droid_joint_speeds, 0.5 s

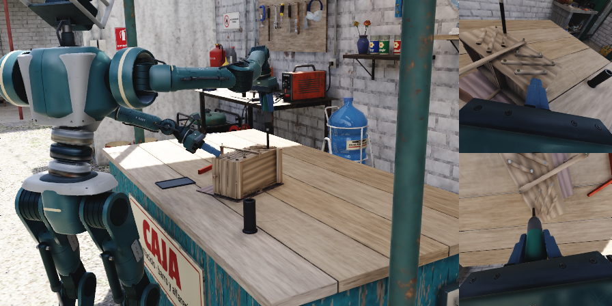R joints 83 55 -70 65 -107 95 -138, 564 -472 321, 13 -10 -99, 58 82 0, 32. L joints 66 -12 -102 62 -94 12 -17, 421 -311 169, 12 -87 -47, -99 -13 -1, 0. Torso joints 469. Base. Camera -1197 -972 599, 91 34 -24, 35 -94 -3

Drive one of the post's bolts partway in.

[0.00, 0.00, 0.00, 0.00, 0.00, 0.00, 0.00, 1.00, 0.00, 0.00, 0.00, 0.00, 0.00, 0.00, 0.00, 1.00, 0.000, 0.000, 0.000, 0.000]
